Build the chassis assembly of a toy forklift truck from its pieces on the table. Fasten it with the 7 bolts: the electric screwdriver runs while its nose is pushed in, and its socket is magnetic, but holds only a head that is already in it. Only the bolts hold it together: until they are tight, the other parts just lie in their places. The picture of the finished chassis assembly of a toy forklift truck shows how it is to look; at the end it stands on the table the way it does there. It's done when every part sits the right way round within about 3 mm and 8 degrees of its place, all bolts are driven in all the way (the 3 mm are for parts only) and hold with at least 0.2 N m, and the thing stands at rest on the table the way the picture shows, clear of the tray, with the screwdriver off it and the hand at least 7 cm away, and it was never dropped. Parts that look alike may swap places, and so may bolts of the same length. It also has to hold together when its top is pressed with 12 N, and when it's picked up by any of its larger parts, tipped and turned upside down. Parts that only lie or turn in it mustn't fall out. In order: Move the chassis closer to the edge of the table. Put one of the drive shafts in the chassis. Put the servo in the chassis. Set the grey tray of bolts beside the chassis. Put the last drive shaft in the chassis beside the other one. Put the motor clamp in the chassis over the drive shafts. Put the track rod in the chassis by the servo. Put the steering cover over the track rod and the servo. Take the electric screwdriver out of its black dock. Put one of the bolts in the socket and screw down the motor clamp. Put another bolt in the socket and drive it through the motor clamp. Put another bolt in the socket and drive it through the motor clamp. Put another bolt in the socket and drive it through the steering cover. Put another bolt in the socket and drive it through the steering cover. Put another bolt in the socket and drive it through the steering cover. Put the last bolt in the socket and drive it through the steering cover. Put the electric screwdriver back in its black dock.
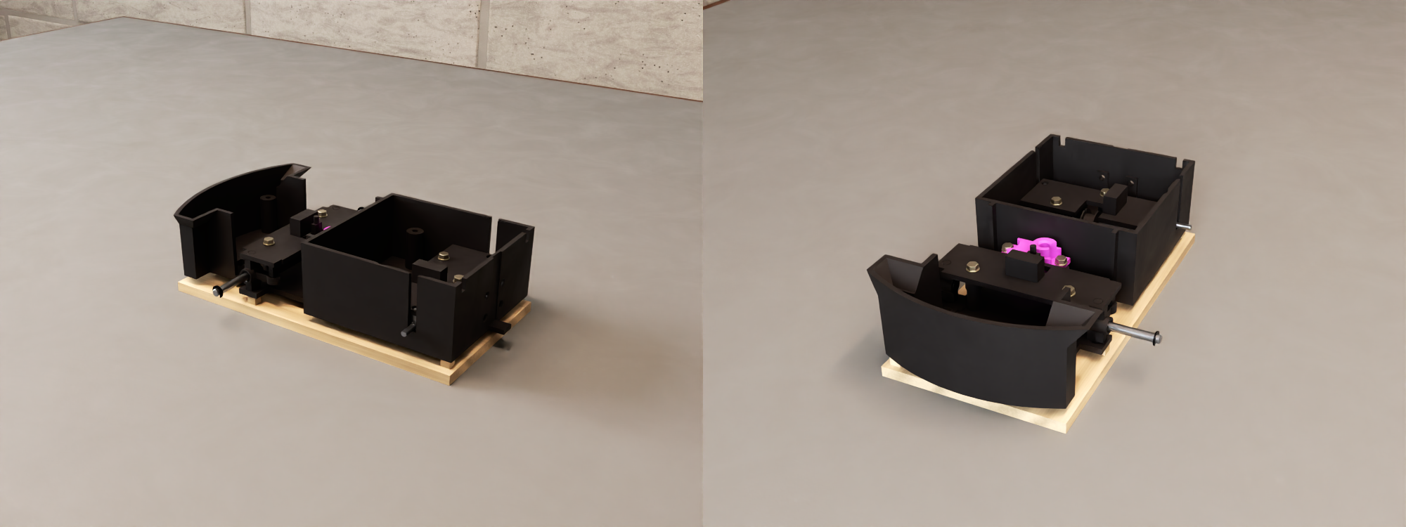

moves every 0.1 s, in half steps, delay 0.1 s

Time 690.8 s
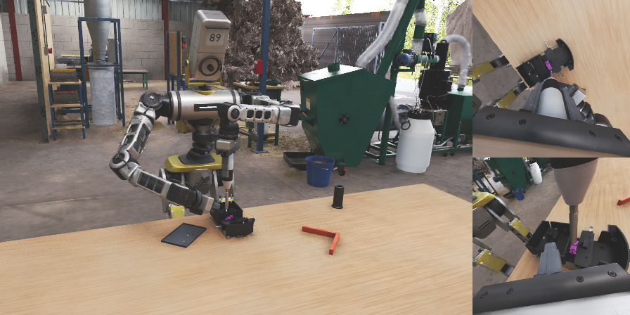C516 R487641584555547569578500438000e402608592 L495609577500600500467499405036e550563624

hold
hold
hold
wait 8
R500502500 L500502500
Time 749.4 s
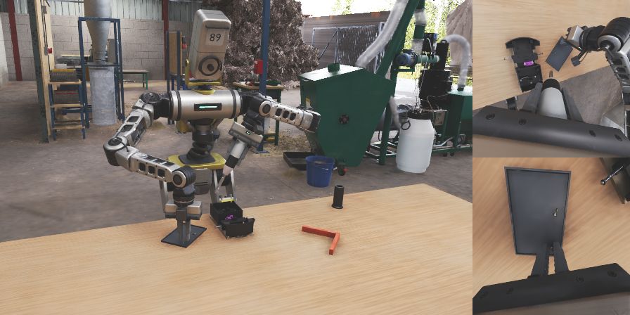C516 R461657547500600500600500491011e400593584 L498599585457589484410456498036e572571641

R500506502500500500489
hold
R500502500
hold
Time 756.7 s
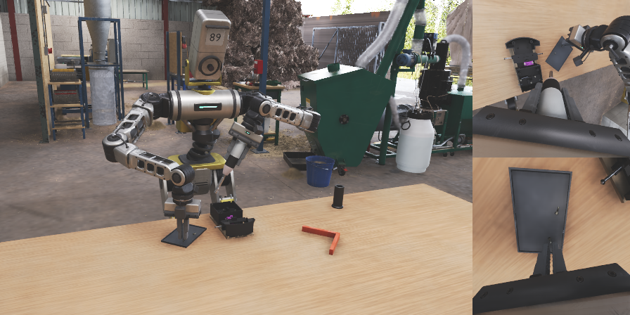C516 R460657547500600501600500491007e399589582 L498599585457589484410456498036e572571641

R500518500
R500510500
R500504500500500500493
hold
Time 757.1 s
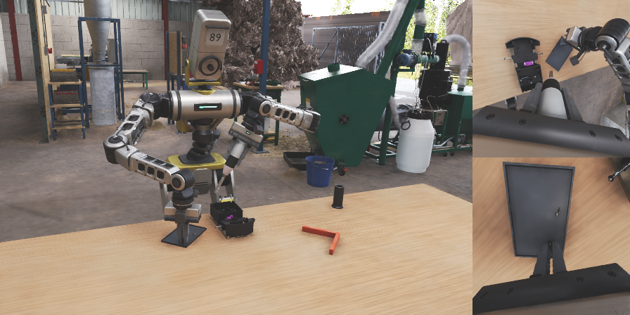C516 R460658546500600501600500491001e399590583 L498599585457589484410456498036e572571641

hold
hold
hold
hold
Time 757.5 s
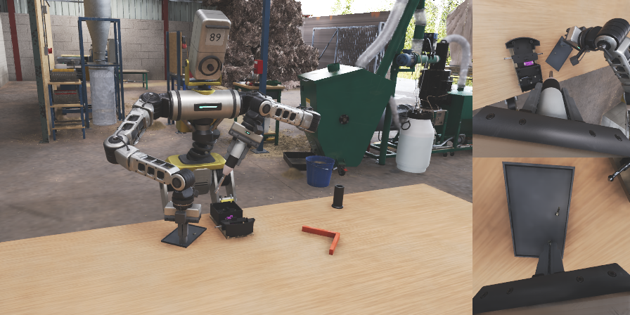C516 R460658546500600501600500491002e399590582 L498599585457589484410456498036e572571641

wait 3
R498490500
R498472502
R500454502502502498500
R501442504503508493500
R503442512507520486500
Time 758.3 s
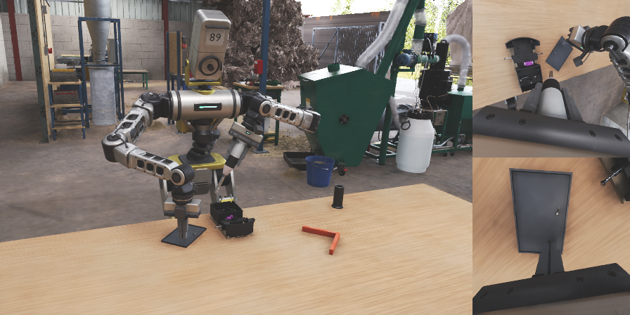C516 R460651547501600501599499489002e397587582 L498599585457589484410456498036e572571641

R505450523513534477500
R507464533520546469500
R506480538525552466500
R506492540531554465500 L493498495
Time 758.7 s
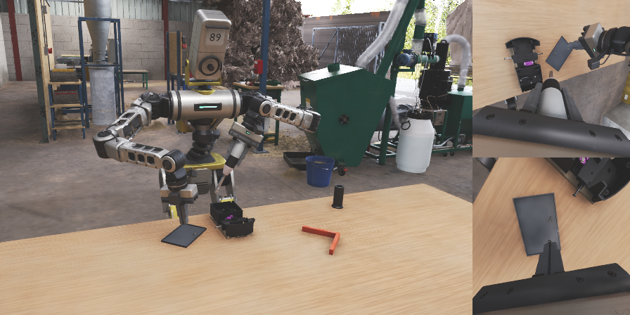C516 R461641553525596511588482456002e386587586 L498599585457589484410456498036e572571641

R506496540538552465500 L481498486498500500500
R506496538540550467500 L466502475
R506496538544548468500 L454508465
R506502538547544472500 L452518465498498502500
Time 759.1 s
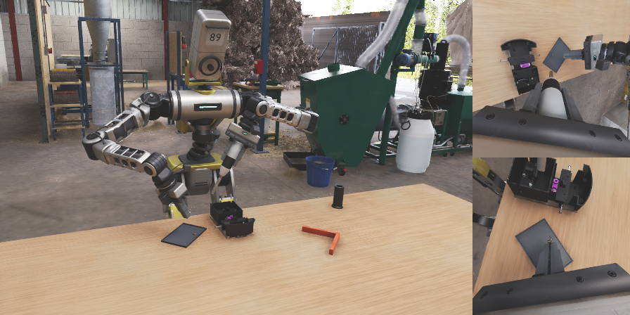C516 R463640561551584521562481424002e375591593 L492600581457589483410456498036e566571635

R508512535546540474500 L458530474
R506522529537530480500 L470534486
R501532516522516489500e493514514 L480528492
R500530508509506496500 L489518496
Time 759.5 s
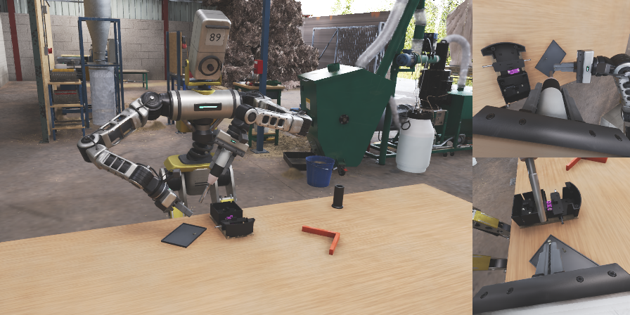C516 R464644568570566528538499407002e371595599 L484607576456588482411455498036e561575632

hold
R500504502500500500500
hold
L500498500
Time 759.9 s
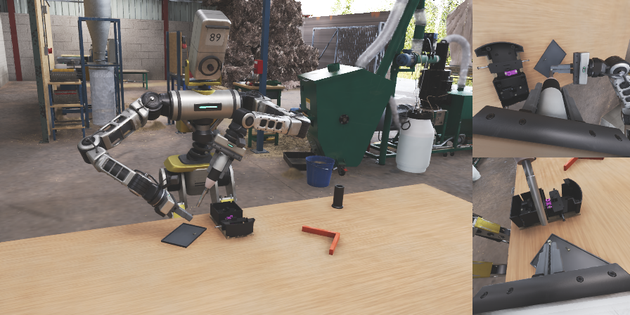C516 R464647568571564528536500407002e371596599 L483609575456588482411455498036e561575632

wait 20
R500498500
R507486503501500496500
R515472505503500493500
R518470506503500495500
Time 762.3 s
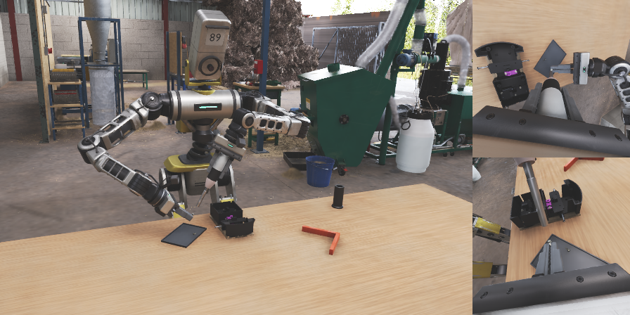C516 R465645569573563529536500407002e371596599 L483609575456588482411455498036e561575632

R515474505503500495500
R507486503
R502492502
hold
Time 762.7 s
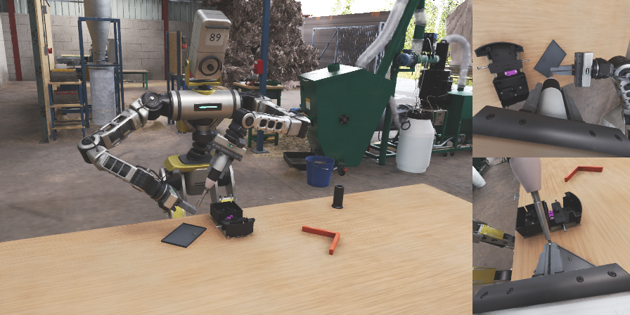C516 R467640569574560530536501407002e371595598 L483609575456588482411455498036e561575632

hold
hold
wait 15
R502498502
R502496502
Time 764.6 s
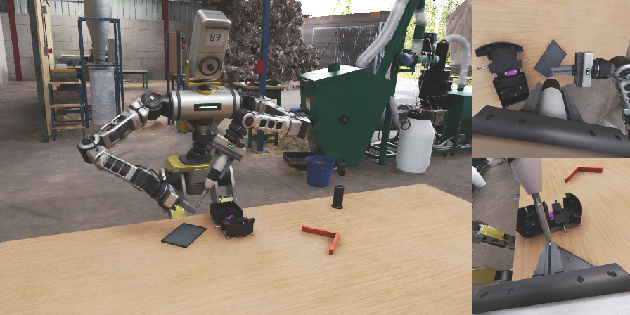C516 R468640570574560530536501407002e371595598 L483609575456588482411455498036e561575632

R502496502
hold
R500498500
L500498500504490501500
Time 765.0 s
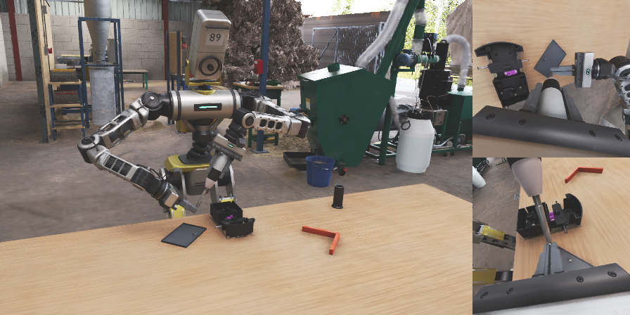C516 R468640570574560530536501407002e372595598 L483609575456588482411455498036e561575632

L500498500513476505500
L500498500516468507500
L500500500516466507500
L500500500516466507500
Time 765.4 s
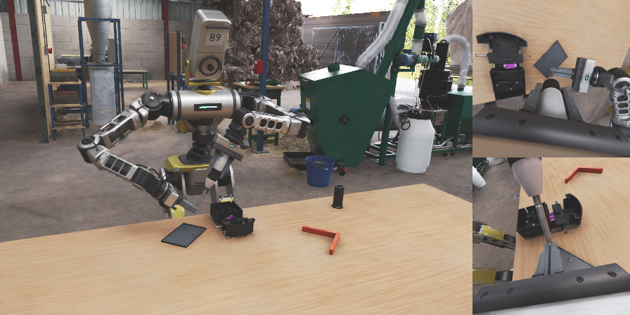C516 R468639570574560530536501407002e372595598 L483609575456588482417453470036e560575631

L502500500518466506500
L500498500518466506500
L500498502516468507500
L500498502516468507500
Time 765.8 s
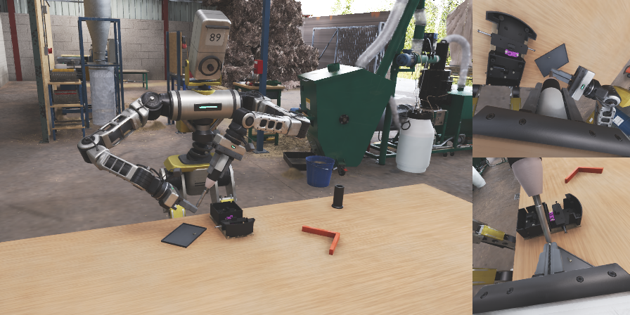C516 R468639570574560530536501407002e372595598 L483609575456588483428454447036e560576631

L500500500516466507500
L500500500518466506500
L500498500518468506500
L500498500516468507500
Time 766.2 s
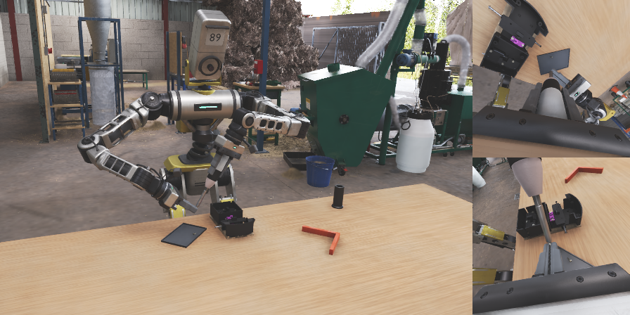C516 R468639570574560530536501407002e372595598 L483609575456588483447459426036e560576631

L500498500516466507500
L500498500516466507500
R500500500 L500498500516468507500
L500498500511476504500
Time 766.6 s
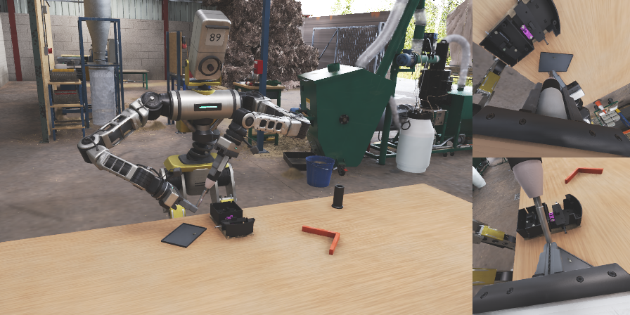C516 R468639570574560530536501407001e372595598 L483609575456588483472468409036e560576631

hold
hold
hold
Re507530515
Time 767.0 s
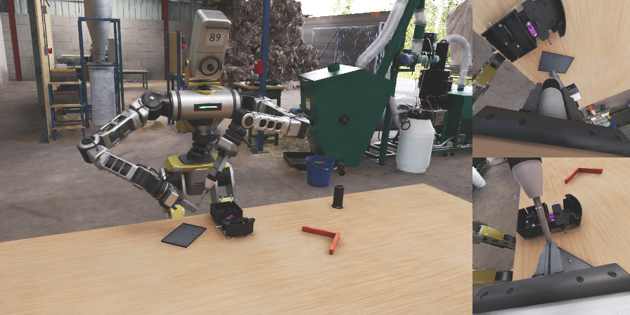C516 R468639570574560530536501407002e372595598 L483609575456588483474469408036e560576631

hold
hold
hold
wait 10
R500500502500500500514
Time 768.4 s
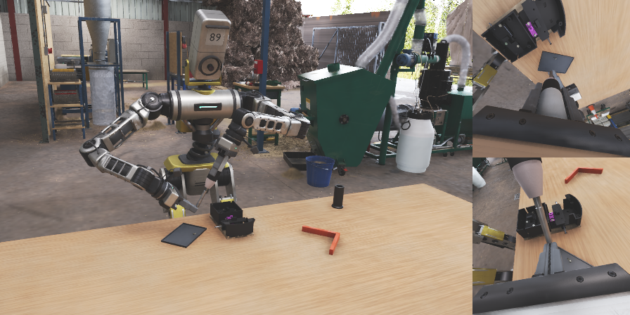C516 R468639570574560530536501407002e372599600 L483609575456588483474469408036e560576631

R500500502500500500508
hold
L500496502
hold
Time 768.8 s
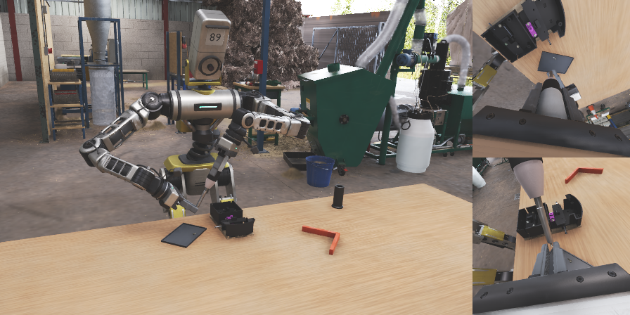C516 R468639570574560530536501407009e372599600 L483609575457588482474469409036e560576631

hold
L500498500
hold
hold
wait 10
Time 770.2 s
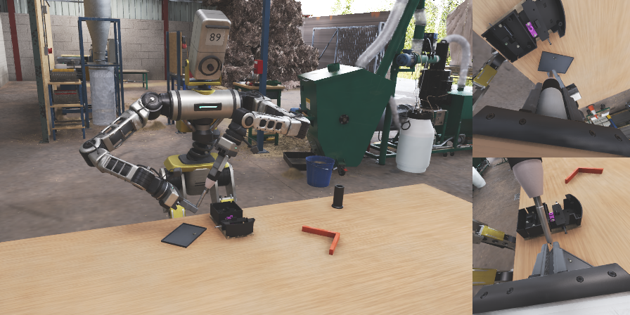C516 R468639570574560530536501407009e372599600 L483609575457588482474469409036e560576631

hold
hold
hold
hold
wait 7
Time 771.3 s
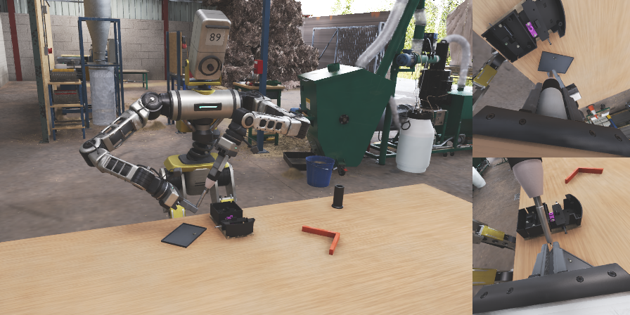C516 R468639570574560530536501407009e372599600 L483609575457588482474469409036e560576631

hold
hold
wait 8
L505488503
L513474505
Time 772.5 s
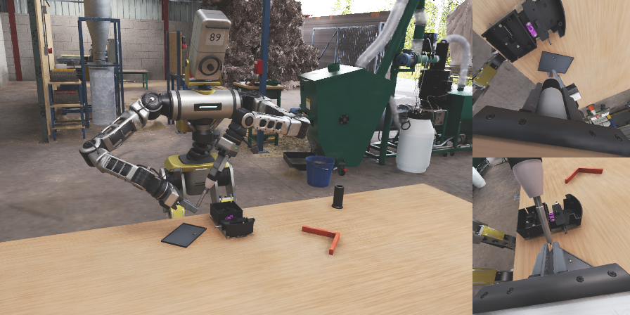C516 R468639570574560530536501407009e372599600 L484608576457588483474469408036e561576632

R500500500 L519472502501504496500
L520484498501512485500
L519496492499518478500
R500500500500500500491 L518504488501520475500
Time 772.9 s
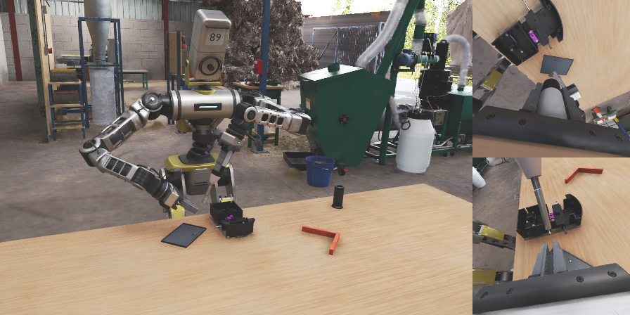C516 R468639570574560530536501407009e372599600 L488605575464592486464472411036e560571630

R511500506500500498500 L520508488502520473500
R529500512501500496500 L520508488502522473500
R551498520504500491500 L520508488503522475500
R571496528505500487500 L520508488505522474500
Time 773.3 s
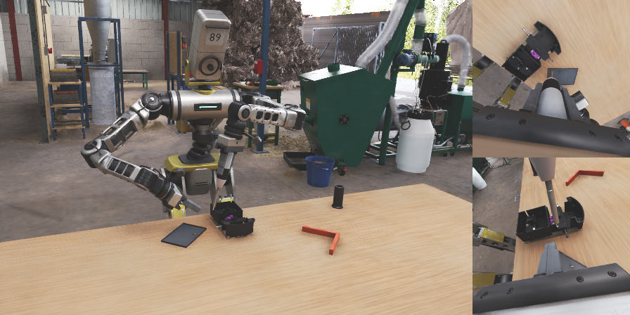C516 R474639572576557530536501407000e375601599 L492607572481598493445484418036e553566626

R576500531505500487500 L518506490507520476500
R574502529503500487500 L516504490506520478500
R556508523502500489500 L512504491504516483500
R536514515502500491500 L509502494504510489500
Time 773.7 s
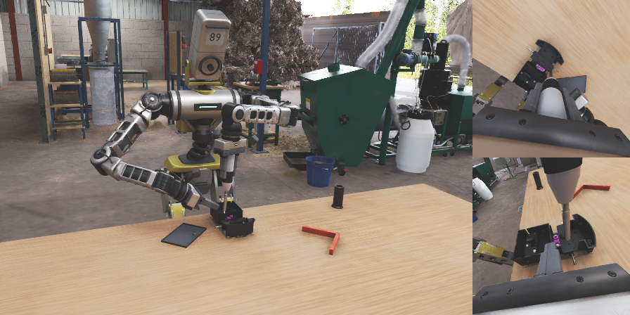C516 R490640578581549532537500407000e384608599 L496609570497600499432498426036e547563622

R518512508 L505498497503506493500
hold
R500500500
hold
hold
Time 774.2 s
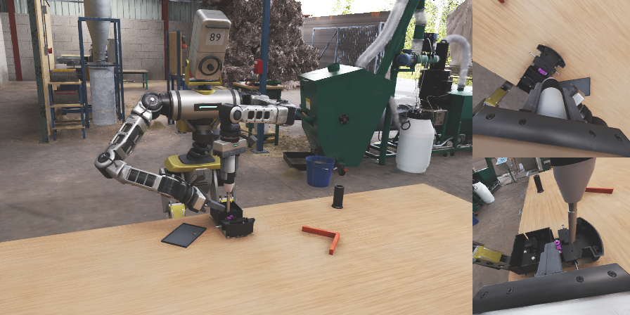C516 R492642579582547533537500407000e386609599 L496609570500600500430500428036e545562622

Re504510507
hold
hold
hold
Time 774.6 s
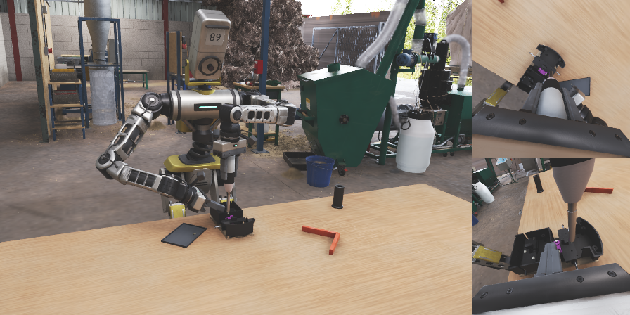C516 R492641579582547532537500407000e386611600 L496609570500600500430500428036e545562622

hold
L500498500
hold
hold
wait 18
